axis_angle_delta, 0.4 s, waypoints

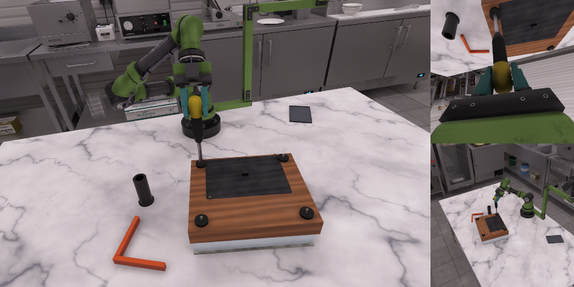R 365 -60 280, 58 -10 -81, 17 99 -1, 39. Camera 941 -127 592, -80 16 -58, 23 97 -5

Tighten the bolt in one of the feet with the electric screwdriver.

position: 0.1 0.0 -0.3; rotation: 0.11 0.37 -0.92 0.5; gripper: 2.9
